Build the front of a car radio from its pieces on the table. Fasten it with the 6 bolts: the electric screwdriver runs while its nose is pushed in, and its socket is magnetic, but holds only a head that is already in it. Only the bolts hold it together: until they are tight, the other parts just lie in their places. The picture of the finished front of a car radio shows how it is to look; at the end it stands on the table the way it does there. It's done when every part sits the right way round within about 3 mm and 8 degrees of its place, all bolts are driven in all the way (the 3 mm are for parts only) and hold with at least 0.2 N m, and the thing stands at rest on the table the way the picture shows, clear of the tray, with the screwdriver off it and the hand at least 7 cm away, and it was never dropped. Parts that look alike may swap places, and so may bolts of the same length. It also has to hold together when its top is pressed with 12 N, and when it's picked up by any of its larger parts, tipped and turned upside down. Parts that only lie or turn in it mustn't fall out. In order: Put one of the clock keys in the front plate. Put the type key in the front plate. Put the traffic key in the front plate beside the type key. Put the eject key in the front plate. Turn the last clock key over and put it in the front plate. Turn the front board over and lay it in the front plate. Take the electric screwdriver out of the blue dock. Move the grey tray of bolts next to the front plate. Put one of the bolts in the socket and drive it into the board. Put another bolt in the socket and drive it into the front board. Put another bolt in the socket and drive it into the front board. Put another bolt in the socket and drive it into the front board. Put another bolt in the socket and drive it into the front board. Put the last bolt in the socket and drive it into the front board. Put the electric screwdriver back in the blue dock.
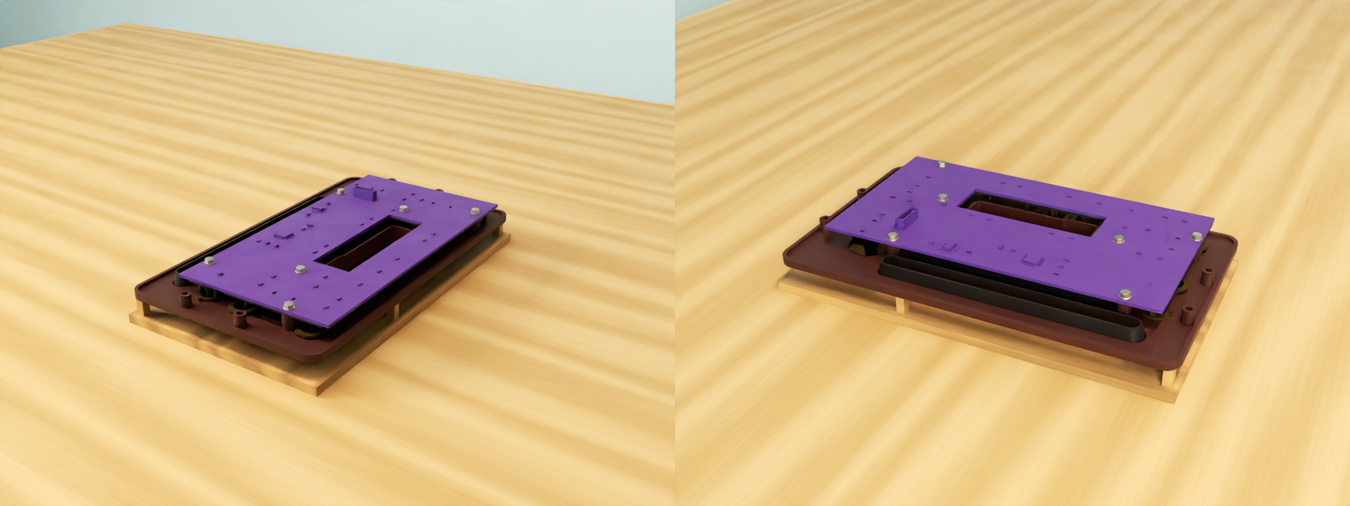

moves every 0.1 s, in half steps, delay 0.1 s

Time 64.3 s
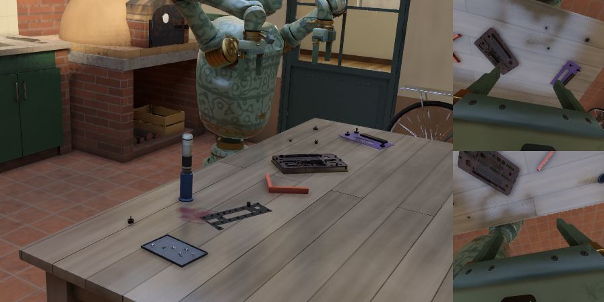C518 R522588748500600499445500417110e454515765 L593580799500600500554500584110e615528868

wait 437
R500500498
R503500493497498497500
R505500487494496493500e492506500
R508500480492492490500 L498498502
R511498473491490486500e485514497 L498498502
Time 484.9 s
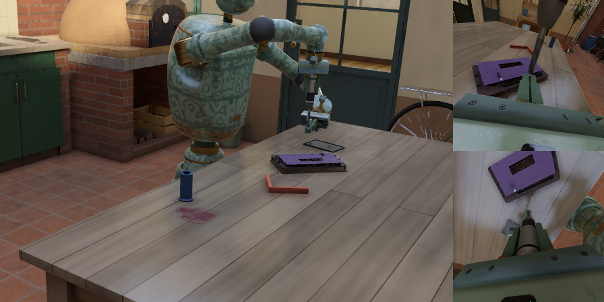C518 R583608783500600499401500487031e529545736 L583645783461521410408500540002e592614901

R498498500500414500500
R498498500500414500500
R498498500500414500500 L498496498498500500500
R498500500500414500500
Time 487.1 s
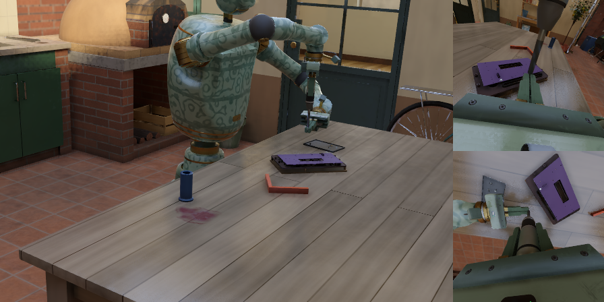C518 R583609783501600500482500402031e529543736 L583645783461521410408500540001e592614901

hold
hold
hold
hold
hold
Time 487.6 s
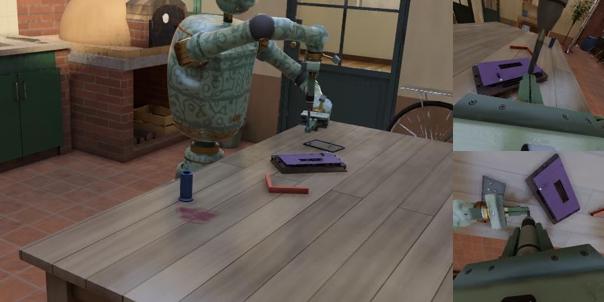C518 R583609783501600500482500402031e529543736 L583645783461520410408500540001e592614901

hold
hold
hold
hold
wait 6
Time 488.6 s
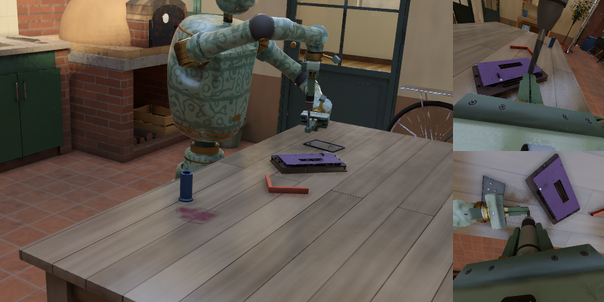C518 R583609783501600500482500402031e529543736 L583645783461520410408500540001e592614901

hold
hold
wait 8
L498500500500500500514
L498498502500500500511
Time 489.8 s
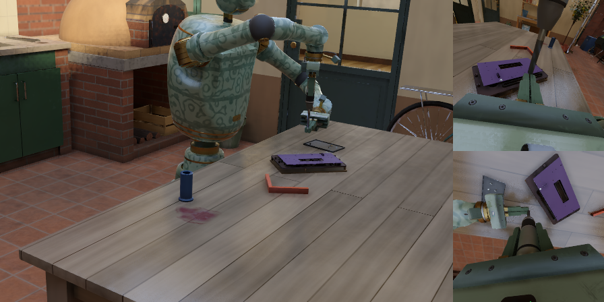C518 R583609783501600500482500402031e529543736 L583645783461520410408500540003e592614901

hold
hold
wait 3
R498496500 L500500502
R500492500 L501502504
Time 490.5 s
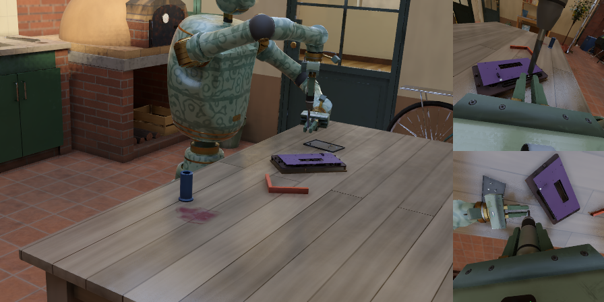C518 R583608783501600500482500402031e529543736 L583645784461520410408500540012e592614901

R502488498500502500500 L505504503
R501486496500504500500 L509506502502500500500
R509486484500510500500 L516508488505500497500
R518490468500518500500 L524510470507500496500
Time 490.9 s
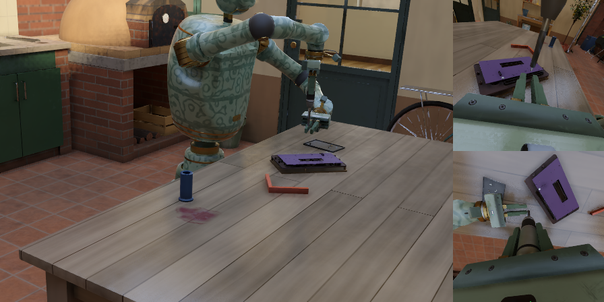C518 R584607782501600500480500402031e528543736 L585646784461522410408500540012e592614901

R524500450500528498500 L532512450509500496500
R529510436500536498500 L539512436511500495500
R534514429500538500500 L542512428513500493500
R536516429500538500500 L541512426513500493500e524478413
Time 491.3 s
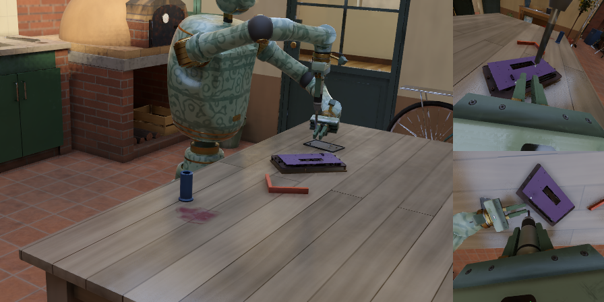C518 R590608770501600500458500409031e528544734 L593649772461529412408499540012e596613889

R536514429498540500500 L536514431513498493500
R536514431498540500500 L532518438511498494500
R537512433500538498500 L522522450509498496500
R535512433500538498500 L510526463
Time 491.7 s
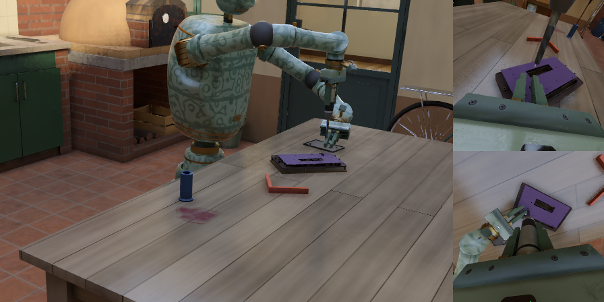C518 R599612752500600500430500429031e530551734 L601653756463539416408499540012e599610867

R530516442500534498500 L501520477
R525524454498528498500 L498514490502500498500
R516528470498518498500
R507532486500508500500
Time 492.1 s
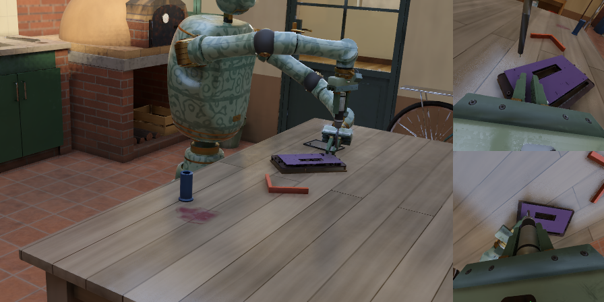C518 R605618742500600499416500446031e533557736 L602657753463540416408500540012e598611863

R501530496500504500500
R500522500 L500500500
R500514500
R500506502 L498498500
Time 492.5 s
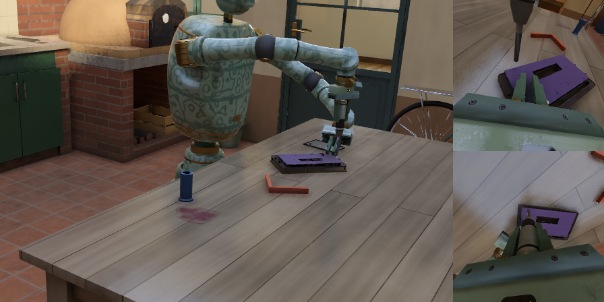C518 R606624741500600499415500447031e534561737 L602657752463541416408500540012e598611862

R498502502
hold
hold
hold
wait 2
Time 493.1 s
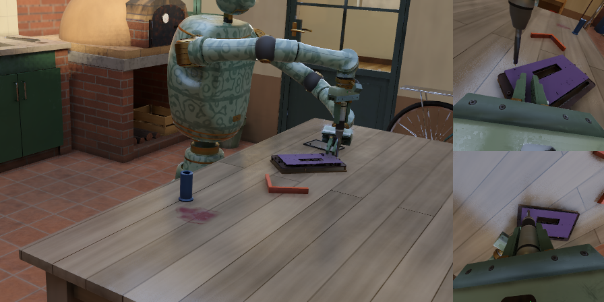C518 R606624741500600499415500447031e534561737 L602657752464541416408500540012e598611862

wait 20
R500500500
R500502500
R498504502
R498506502
R498508502
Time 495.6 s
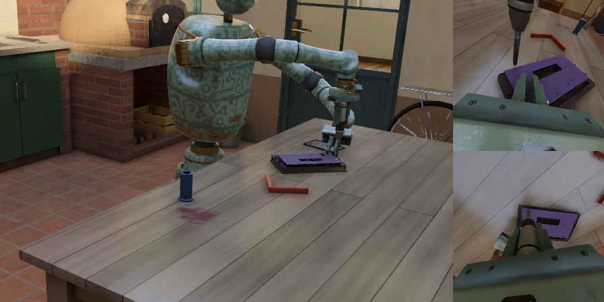C518 R606625741500600499415500447031e534562737 L602657752464541416408500540012e598611862

R498506502
R498504500
R498502500
R498502500
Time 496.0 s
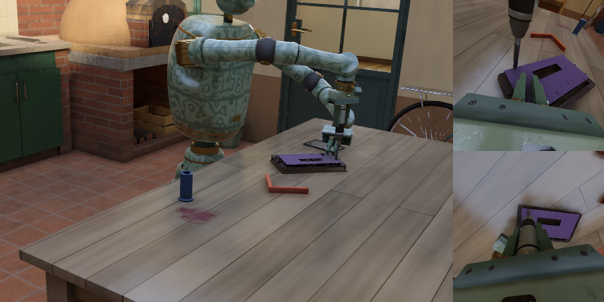C518 R606628741500600499415500447031e534563737 L602657752464541416408500540012e598611862

R498502500
R498502500
hold
hold
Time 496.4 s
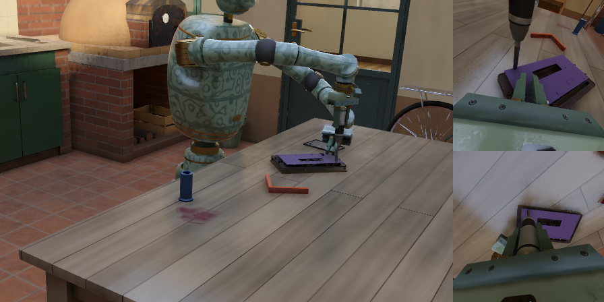C518 R606629741500600499415500447031e534563736 L602657753464541416408500540012e598611862

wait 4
R498502500
R498506500
R500510500
hold
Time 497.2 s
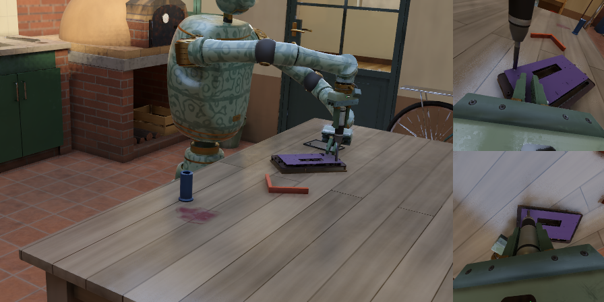C518 R606629741500600499415500447031e534564736 L602657753464541416408500540012e598611862

R498508500
R498510500
hold
hold
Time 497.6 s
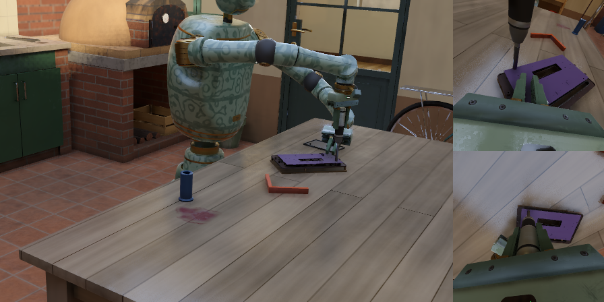C518 R605630741501600499415500447031e534564736 L601657753464541416408500540012e598611862

R500510500
hold
R500510500
R500508500
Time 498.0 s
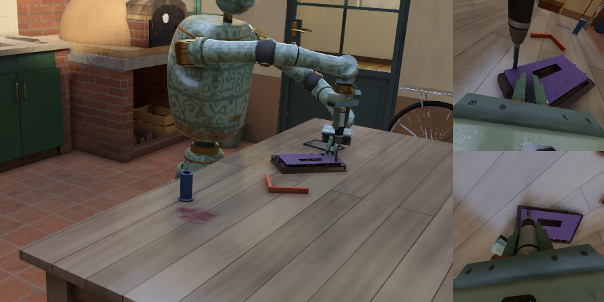C518 R606630741500600499415500447031e535564737 L601657753464540416408500540012e598611862

hold
hold
R498510500
hold
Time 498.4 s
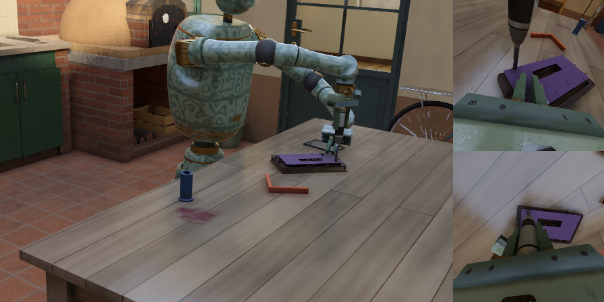C518 R606630741500600499415500447031e535564737 L602657753464541416408500540012e598611862

hold
hold
hold
hold
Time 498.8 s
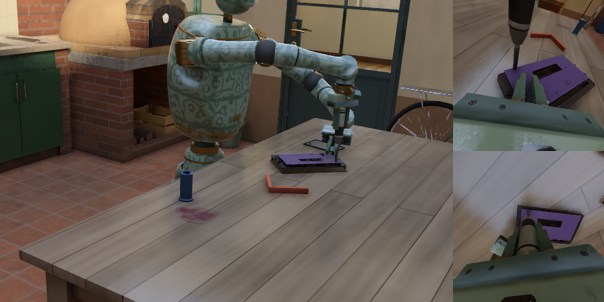C518 R606630741500600499415500447031e534564736 L602657753464541416408500540012e598611862

R500510500
hold
hold
hold
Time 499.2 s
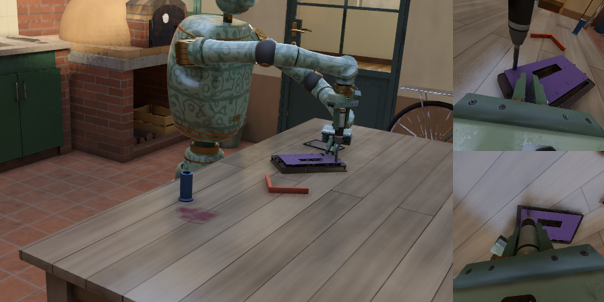C518 R606630741500600499415500447031e535565737 L602657753464541416408500540012e598611862

hold
hold
R500510500
hold
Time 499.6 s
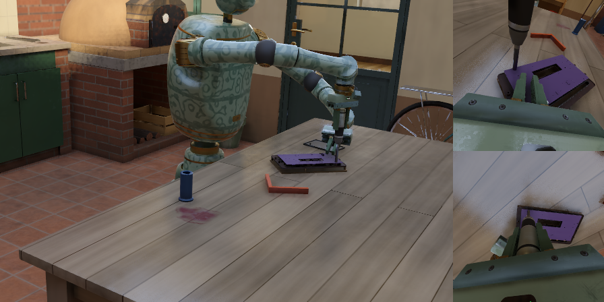C518 R606630741500600499415500447031e535565737 L602657753464541416408500540012e598611862

hold
hold
hold
R498510502
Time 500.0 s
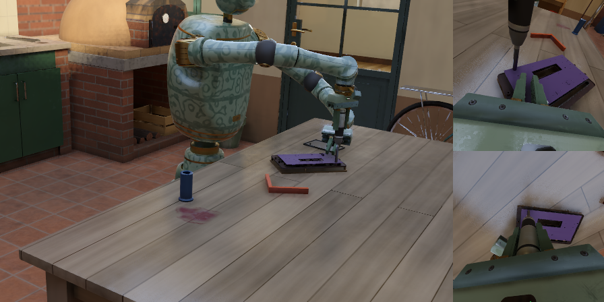C518 R606631741500600499415500447031e535565737 L602657753464541416408500540012e598611862

hold
R500510500
R500510500
hold
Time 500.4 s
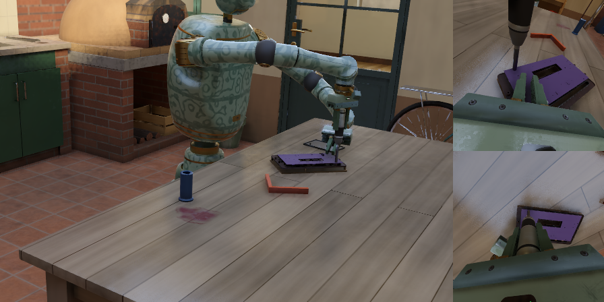C518 R606631741500600499415500447031e535565737 L602657753464541416408500540012e598611862

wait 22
L500502500
L500504500
L500506500
R500508500 L500512500
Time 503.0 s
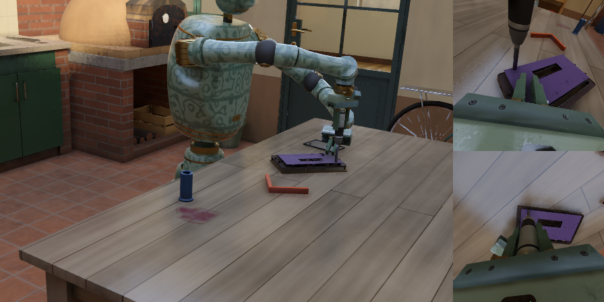C518 R606631741500600499415500447031e535565737 L602658753464540416408500540012e597611862

R500504500 L500514500
R498498500 L500512500
R498494502 L500508502
R498492502 L500504502
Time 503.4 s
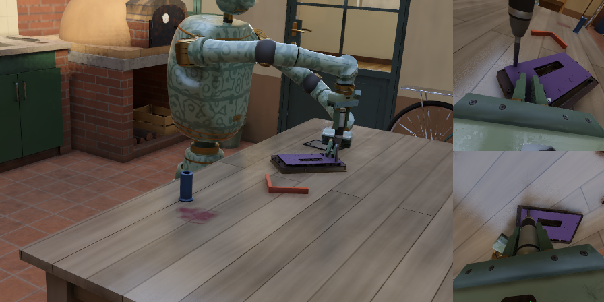C518 R606630741500600499415500447031e534564736 L602660753463540416408500540012e596613862

R500488502
R500480500
R498474500
R498466500 L500500502
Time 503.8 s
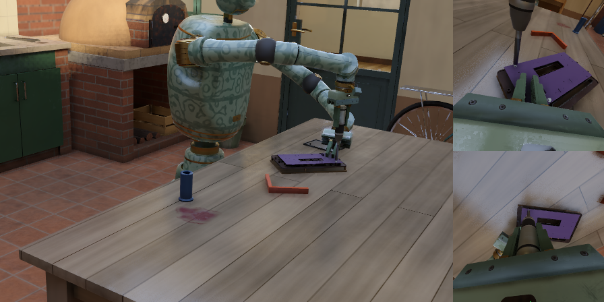C518 R605626741500600499415500447031e534562736 L602660753463540416408500540012e596613862

R500464500 L501494506
R500470502 L505482513
R498480502 L509470523
R498488500 L514460534
